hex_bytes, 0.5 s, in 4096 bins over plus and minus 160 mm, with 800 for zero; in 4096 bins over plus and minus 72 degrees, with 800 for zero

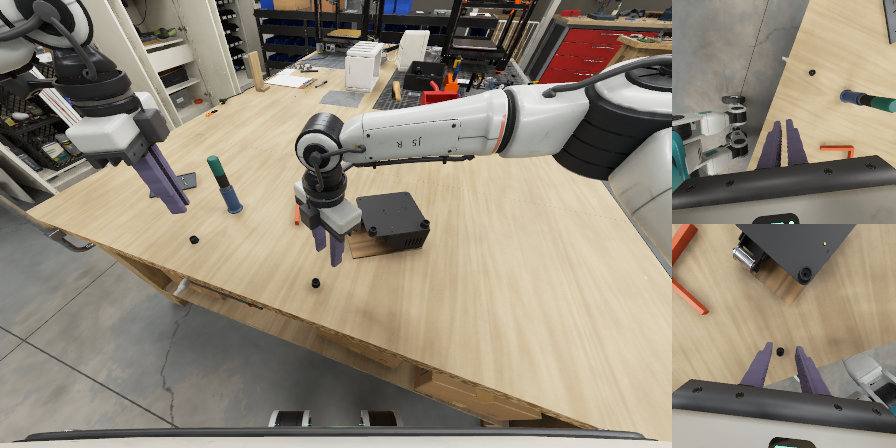R -17 409 283, 1 100 1, 65 0 -76, 42. L -290 281 304, 0 100 -1, -19 1 98, 10. Base. Head 0 48. Camera 513, 0 74 67, 100 0 0

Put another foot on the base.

6287C3A3D800800800ABA800800800800800800EC7800800800800800
